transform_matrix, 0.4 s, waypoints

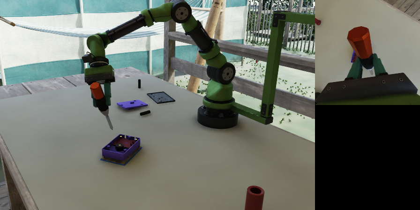R 500 -53 166, 20 51 -83, 81 -57 -15, 33. Camera 923 906 548, -53 -77 -35, -83 56 1
matrix: 0.548 0.811 0.203 0.500 0.647 -0.565 0.512 -0.053 0.530 -0.150 -0.834 0.166; gripper: 0.033

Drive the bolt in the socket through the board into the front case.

matrix: 0.288 0.886 0.364 0.498 0.483 -0.463 0.743 -0.036 0.827 -0.038 -0.561 0.198; gripper: 0.023
